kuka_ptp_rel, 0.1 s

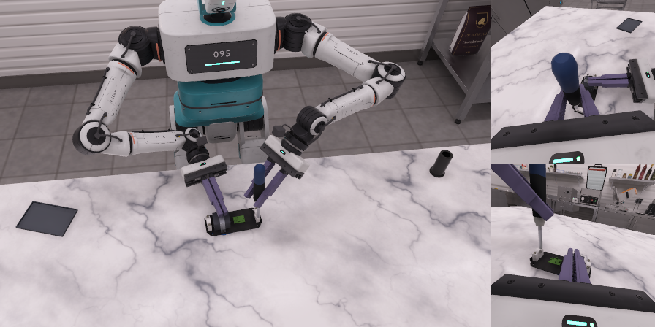R joints 70 29 -124 125 -29 -89 -67, 472 -52 816, 94 25 -22, 26 -97 0, 4. L joints 77 49 -81 115 78 -47 6, 498 35 896, 36 -63 -69, -87 -49 0, 30. Torso joints 281. Base. Camera 1164 -101 1821, -65 11 -76, 16 99 0

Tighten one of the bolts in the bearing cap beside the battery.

R: GRIP(6.8)
L: GRIP(0.0)
